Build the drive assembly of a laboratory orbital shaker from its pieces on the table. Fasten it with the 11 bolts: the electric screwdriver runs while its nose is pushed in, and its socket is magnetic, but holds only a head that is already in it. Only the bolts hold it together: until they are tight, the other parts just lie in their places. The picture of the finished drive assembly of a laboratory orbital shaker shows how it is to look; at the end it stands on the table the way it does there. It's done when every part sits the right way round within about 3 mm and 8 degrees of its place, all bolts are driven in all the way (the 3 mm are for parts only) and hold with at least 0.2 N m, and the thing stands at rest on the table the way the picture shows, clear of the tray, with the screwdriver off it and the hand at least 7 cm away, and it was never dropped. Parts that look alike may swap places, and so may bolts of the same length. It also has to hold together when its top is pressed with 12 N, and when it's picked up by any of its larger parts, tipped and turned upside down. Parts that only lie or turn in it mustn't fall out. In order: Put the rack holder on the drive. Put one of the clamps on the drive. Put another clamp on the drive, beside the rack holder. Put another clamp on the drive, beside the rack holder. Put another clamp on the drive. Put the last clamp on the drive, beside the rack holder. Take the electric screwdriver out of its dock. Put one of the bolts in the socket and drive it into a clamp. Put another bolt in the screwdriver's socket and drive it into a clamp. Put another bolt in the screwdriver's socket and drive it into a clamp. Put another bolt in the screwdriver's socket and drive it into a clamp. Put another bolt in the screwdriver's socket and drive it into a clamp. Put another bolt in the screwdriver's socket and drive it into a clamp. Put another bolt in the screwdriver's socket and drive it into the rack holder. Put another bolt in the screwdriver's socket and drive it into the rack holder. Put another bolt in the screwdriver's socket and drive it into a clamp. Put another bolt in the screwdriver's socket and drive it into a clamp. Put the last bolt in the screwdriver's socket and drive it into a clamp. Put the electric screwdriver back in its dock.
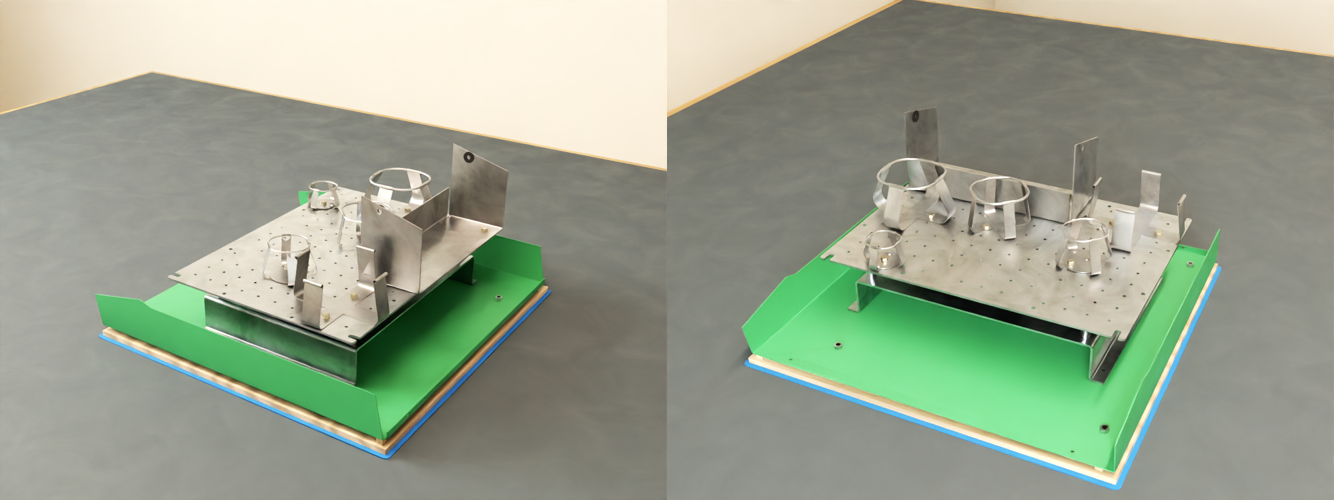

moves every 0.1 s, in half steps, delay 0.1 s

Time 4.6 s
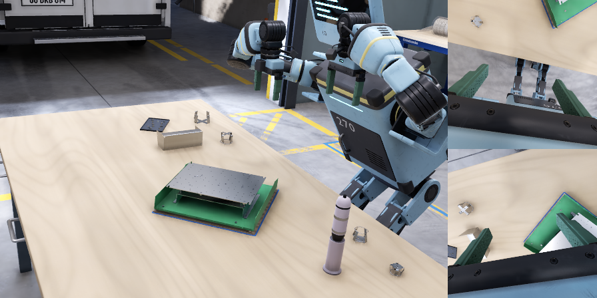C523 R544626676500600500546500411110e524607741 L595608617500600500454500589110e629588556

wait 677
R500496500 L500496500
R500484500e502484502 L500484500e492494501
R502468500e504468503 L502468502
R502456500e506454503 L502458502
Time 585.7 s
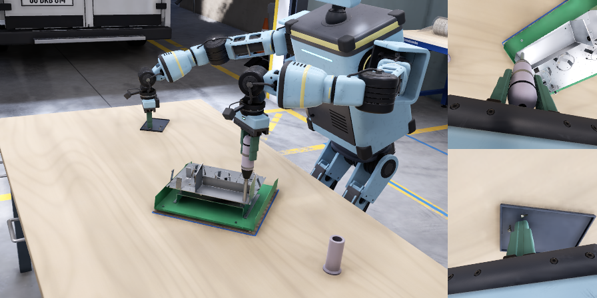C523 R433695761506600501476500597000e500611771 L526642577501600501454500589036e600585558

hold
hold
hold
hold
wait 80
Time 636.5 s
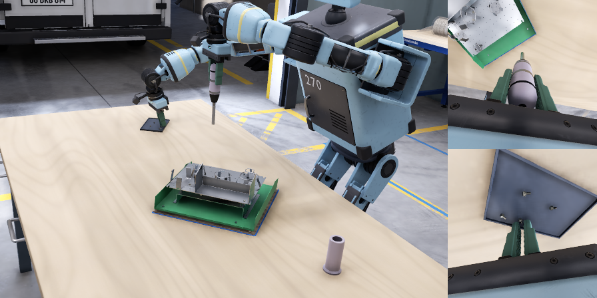C523 R447693765523597512452500588007e502608777 L500612653502600500454501589036e560567606

R500500500500500500503
R500500500
R500500500500500500497
hold
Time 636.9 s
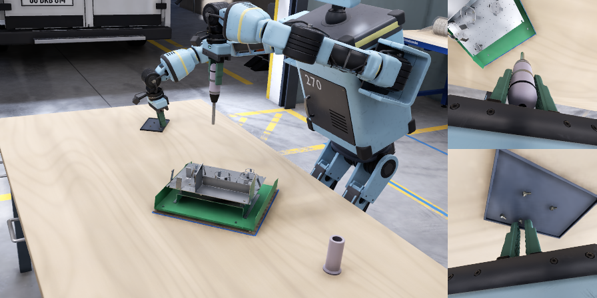C523 R447694765523597512452500588005e502608777 L500612653502600500454501589036e560567606

R498500500
R496500499
R495500495
R495500495
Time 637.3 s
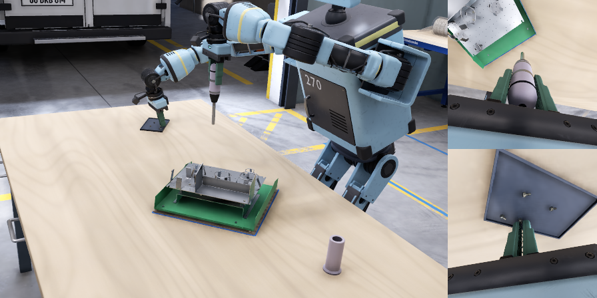C523 R446694765523597512452500588004e502608776 L500612653502600500454501589036e560567606

R493502495
R491502495
R496504497
R498504498
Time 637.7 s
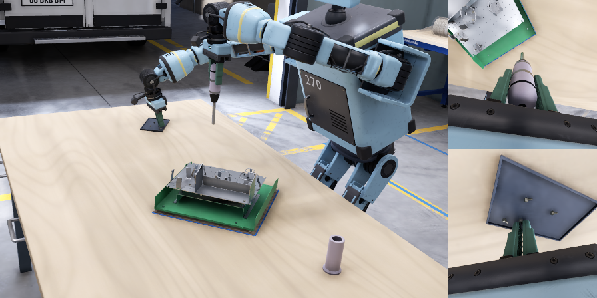C523 R445694764523597512452500588004e501609774 L500612653502600500454501589036e560567606

hold
hold
R500502500500500500495
hold
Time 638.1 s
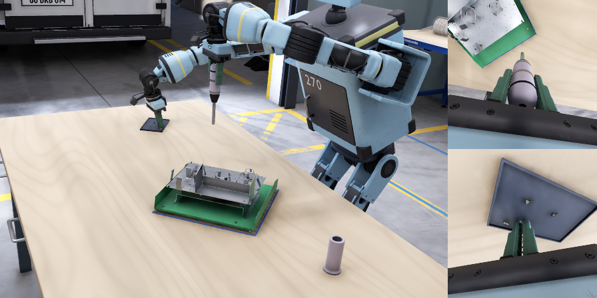C523 R445694764523597513452500588004e501610773 L500612653502600500454501589036e560567606

hold
hold
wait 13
R500500500
R500496500
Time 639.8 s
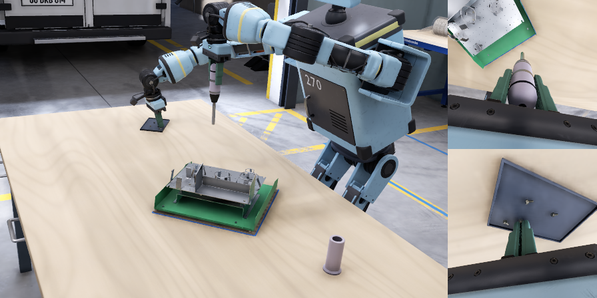C523 R445694764523597513452500588002e501610773 L500612653502600500454501589036e560567606

R502488498
R505480493498498500500
R508476487496496503500
R515480474490492503500e506474527
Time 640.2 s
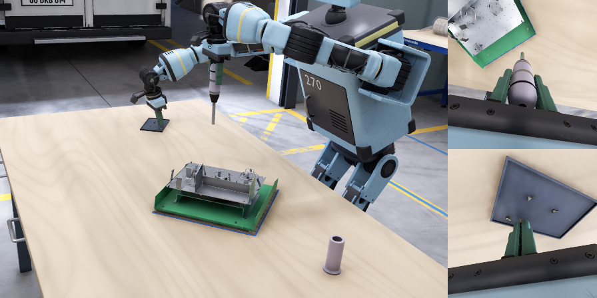C523 R446691762522597512450501587002e502607777 L500612653502600500454500589036e560567606

R523482457486488504500
R534482437480484505500
R544478424476480505500
R545472415473478508500
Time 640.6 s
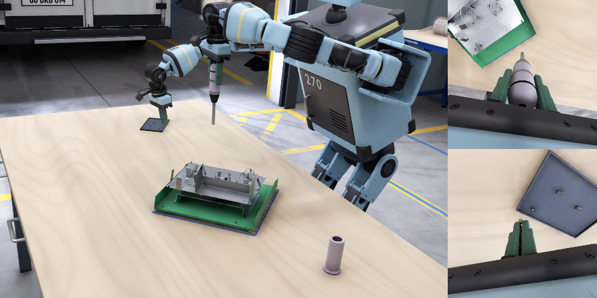C523 R453687750517598501440510580002e505602785 L500612653502600501454500589036e560567606

R545470411473476508500
R548472409473476510500
R550474407473476512500
R548476407473476512500
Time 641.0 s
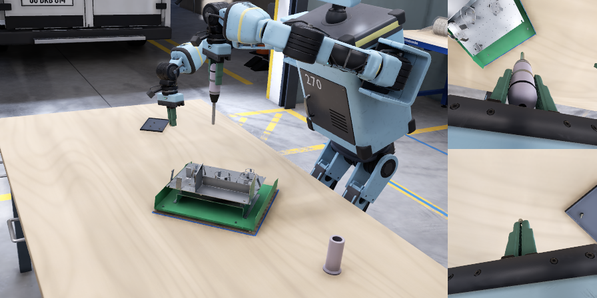C523 R463681730511598484426518565002e508600791 L500612653502600500454500589036e560567606

R542476408474478514500
R540474406474478516500e498496500
R542472406474478516500
R544472405476476517500
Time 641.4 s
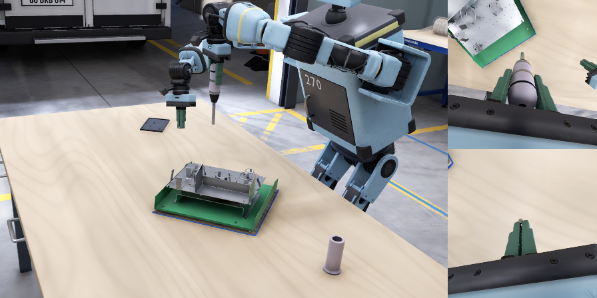C523 R472675710504594467414520547002e508600791 L500612653502600500454501589036e559567606

R545474409476478519500
R546478407476478519500
R548478407477478521500e487504476
R546474409479480521500
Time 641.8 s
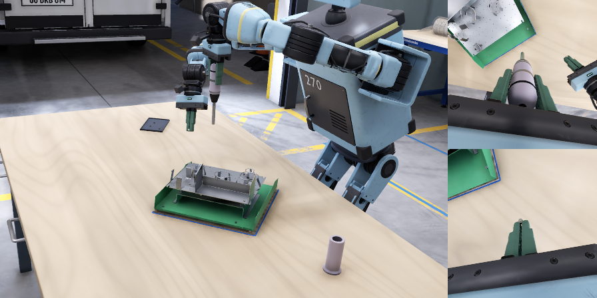C523 R482670690497588452405513529002e505601787 L500612653502600500454501589036e560567606

R545474413479482521500
R539480428482484518500
R529486446486486516500
R517490461489492511500
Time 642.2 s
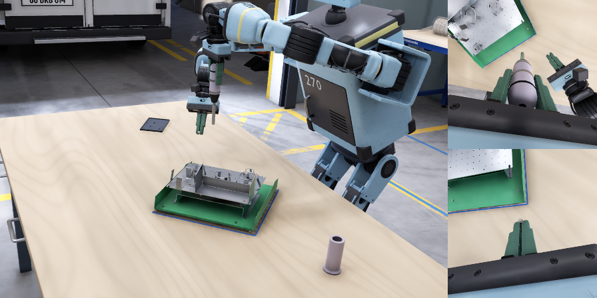C523 R490666674492580440401502516002e503603781 L500612653502600500454501589036e560567606

R511494476495496505500
R505496489496498503500
R502498498
R500500502500500500500
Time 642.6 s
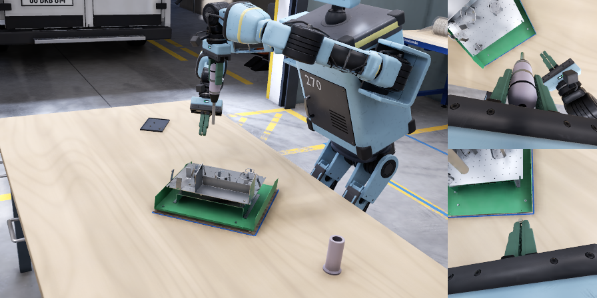C523 R491665671491577437401500514002e502604780 L500612653502600500454501589036e560567606

hold
hold
R500500500
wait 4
L498500500502500500500
L492504501508500499500
